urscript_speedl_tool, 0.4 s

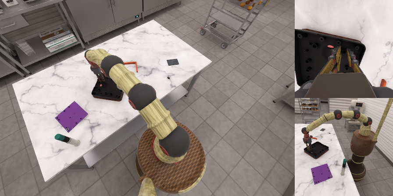R -406 927 706, -1 100 0, -10 0 100, 22. Base. Camera 976, 0 88 48, 100 -1 0

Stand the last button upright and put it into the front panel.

speedl(in_tool([-0.067, 0.000, -0.083, 0.00, 0.01, 0.08]), a=5)
rq_move(198)
set_base([0.000, 0.000, 0.000])
